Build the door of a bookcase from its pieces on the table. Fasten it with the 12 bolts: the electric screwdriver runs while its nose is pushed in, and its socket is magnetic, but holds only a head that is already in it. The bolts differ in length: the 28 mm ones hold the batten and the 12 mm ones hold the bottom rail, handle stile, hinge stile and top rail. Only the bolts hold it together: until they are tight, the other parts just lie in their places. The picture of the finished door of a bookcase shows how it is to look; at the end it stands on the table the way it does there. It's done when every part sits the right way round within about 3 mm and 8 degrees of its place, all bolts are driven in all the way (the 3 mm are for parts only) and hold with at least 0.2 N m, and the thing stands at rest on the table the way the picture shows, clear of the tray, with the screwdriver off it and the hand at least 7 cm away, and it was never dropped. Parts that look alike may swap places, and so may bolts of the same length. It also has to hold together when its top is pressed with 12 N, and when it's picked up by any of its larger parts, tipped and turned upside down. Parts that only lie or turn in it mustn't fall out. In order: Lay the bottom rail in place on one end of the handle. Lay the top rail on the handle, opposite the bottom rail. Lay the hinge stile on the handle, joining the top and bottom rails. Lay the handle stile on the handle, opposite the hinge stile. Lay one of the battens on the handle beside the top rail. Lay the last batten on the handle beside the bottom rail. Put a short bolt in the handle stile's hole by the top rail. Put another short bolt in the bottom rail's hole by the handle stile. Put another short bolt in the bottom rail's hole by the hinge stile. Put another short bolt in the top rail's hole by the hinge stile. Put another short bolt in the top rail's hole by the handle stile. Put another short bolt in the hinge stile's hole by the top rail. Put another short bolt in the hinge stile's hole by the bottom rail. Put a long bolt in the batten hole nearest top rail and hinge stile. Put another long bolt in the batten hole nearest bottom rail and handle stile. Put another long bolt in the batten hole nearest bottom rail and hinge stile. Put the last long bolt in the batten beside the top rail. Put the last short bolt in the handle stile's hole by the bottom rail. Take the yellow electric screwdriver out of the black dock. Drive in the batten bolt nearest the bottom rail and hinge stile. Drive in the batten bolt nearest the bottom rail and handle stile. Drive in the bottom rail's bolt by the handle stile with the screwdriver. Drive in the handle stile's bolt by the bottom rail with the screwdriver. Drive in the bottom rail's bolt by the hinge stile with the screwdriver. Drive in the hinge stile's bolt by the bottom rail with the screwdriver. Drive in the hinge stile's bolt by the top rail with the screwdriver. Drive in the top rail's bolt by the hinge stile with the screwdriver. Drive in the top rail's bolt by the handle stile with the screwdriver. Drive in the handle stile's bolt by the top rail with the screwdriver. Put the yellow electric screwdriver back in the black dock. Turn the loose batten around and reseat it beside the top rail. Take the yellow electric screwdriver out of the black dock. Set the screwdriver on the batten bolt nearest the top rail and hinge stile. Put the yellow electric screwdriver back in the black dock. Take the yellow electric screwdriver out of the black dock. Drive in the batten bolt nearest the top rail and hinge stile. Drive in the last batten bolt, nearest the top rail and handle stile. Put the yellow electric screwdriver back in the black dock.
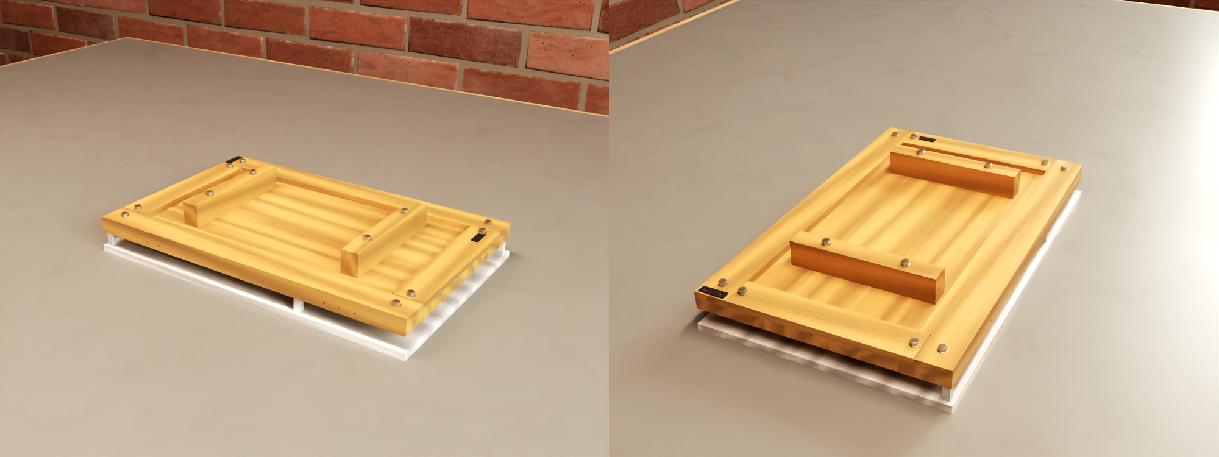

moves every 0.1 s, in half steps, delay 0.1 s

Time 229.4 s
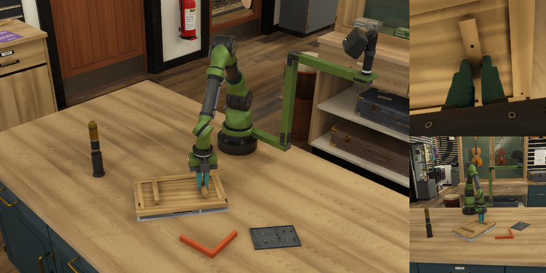C530 R500755598500600500598500518015e519644651

R500504500
R500504500
R500504500
R500504500500498500500
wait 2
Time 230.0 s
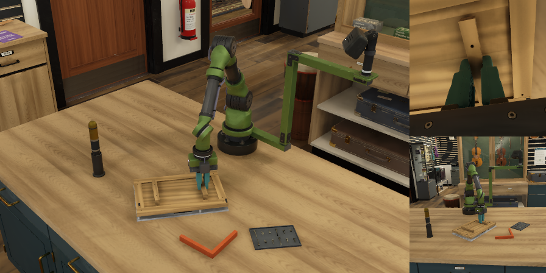C530 R500755598500600500598500519015e518644651

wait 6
R500504500500500500515
R500504500500500500508
hold
hold
hold
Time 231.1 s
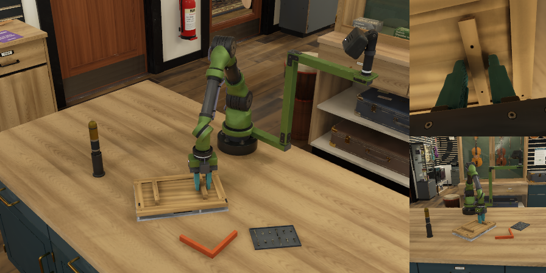C530 R500756598500600500598500519030e518644651

hold
hold
R500496500
R500492500
R498486499
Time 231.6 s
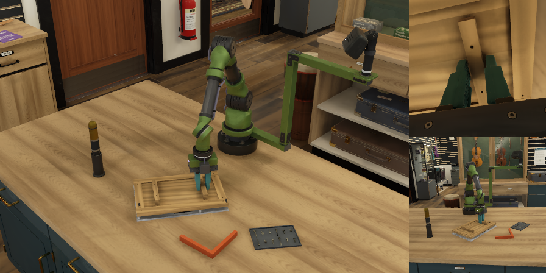C530 R500755598500600500598500519023e518644651

R497478501500500500510
R498472499500498500500
R499472497500494500530
R497476497500488500500
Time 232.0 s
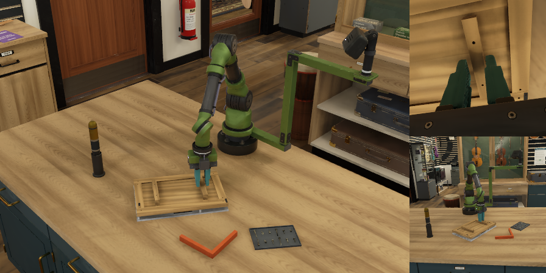C530 R500751598500600500598500519027e519643653

R497480497500486500535
R495486496500482500500
R494488493500478500523
R492488493500476500500
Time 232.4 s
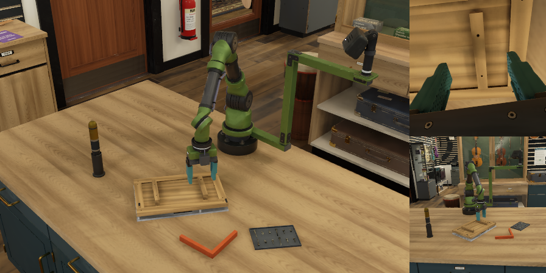C530 R499747597500600500596500530076e520642655

R492488493501476498504
R492490493501478498500
R494492493500480500500
R495494496500486500500
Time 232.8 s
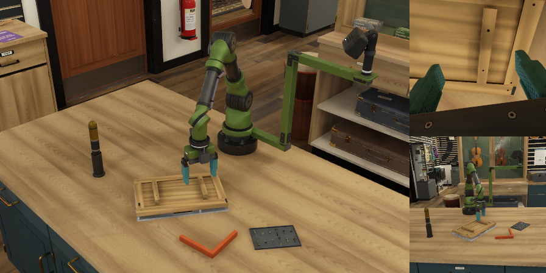C530 R498744595501600500589499546094e518642655

hold
hold
hold
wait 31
R503500499500498500500
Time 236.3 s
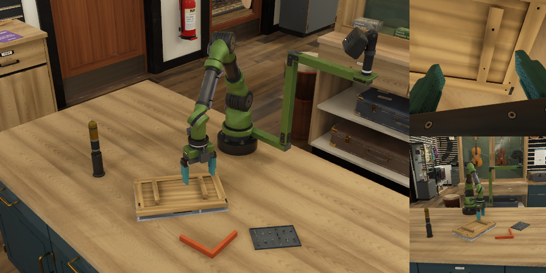C530 R497743595501600500586499551094e518642655

R507500492501494503500
R517498485501490503500
R529496475504482501500
R540494464505474504500
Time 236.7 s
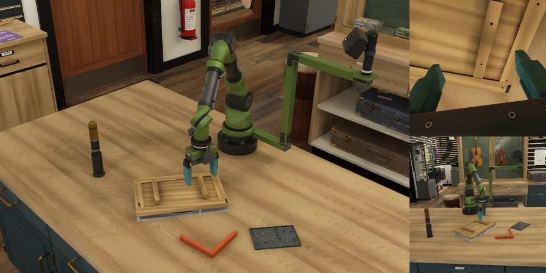C530 R500743593499600501583500556094e518642654

R551492454505470504500
R557492449505466504500
R558492448506464507500
R558492448506464507500
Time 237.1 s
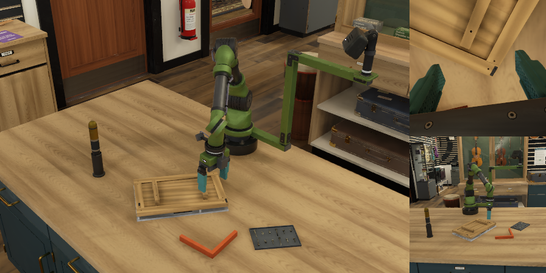C530 R511741583495600505567500574094e520645648

R558494448504464506500e527522459
R556494447503464508500
R556494447503464508500
R556494447501464507500
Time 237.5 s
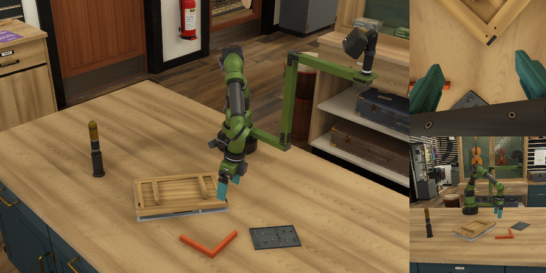C530 R523740571488599506545500589094e526650639

R556494445501464507500
R556494445501464507500
R556494445501464507500
R555492444501464509500
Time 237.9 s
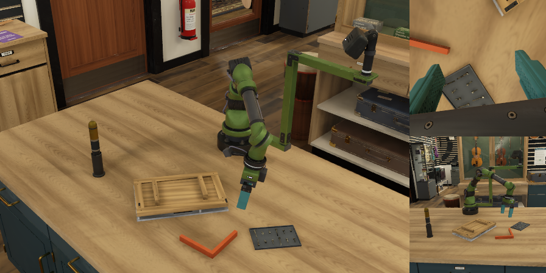C530 R535738559482598504519500598094e532657631

R554492446501466509500
R550494451500468506500
R542494461498474506500
R529496471499482504500
